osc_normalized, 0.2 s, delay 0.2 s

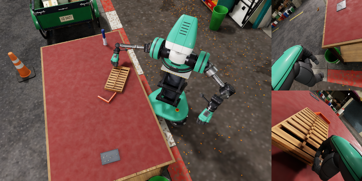R 174 -600 29, 19 8 -98, 95 21 21, 0, tips 17 38 106, 19 51 108, 7 43 71, -10 40 64, -21 39 57. L 541 350 262, 0 -1 -100, -96 26 0, 14, tips 15 -26 124, 15 -67 126, 6 -43 75, -10 -40 66, -21 -39 59. Base. Camera 1296 225 1579, -50 -27 -83, -45 89 -2

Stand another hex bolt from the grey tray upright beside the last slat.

[0.001, -0.001, -0.007, 0.000, 0.000, 0.000, 1.00, 0.000, 0.000, 0.000, 0.000, 0.000, 0.000, 0.000, 0.000, 0.000, 0.000, 0.000, 0.000, 0.000, 0.000, 0.000, 0.000, 0.000, 0.000, 0.000, 0.000, 0.000, 0.70, 0.000, 0.000, 0.000, 0.000, 0.000, 0.000, 0.000, 0.000, 0.000, 0.000, 0.000, 0.000, 0.000, 0.000, 0.000, 0.000, 0.000, 0.000]
